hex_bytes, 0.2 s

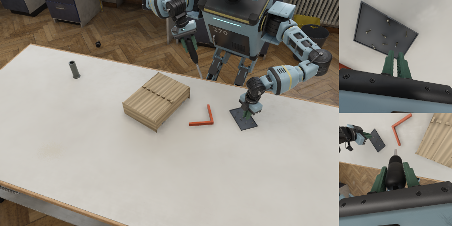R 91 753 1072, 35 91 -24, -92 38 8, 36. L 379 1042 883, 0 100 0, 51 0 -86, 10. Base. Camera 1107, -1 75 66, 100 2 0

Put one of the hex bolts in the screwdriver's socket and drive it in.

800800800800800800FFF7FF80386B802802831E91800800800
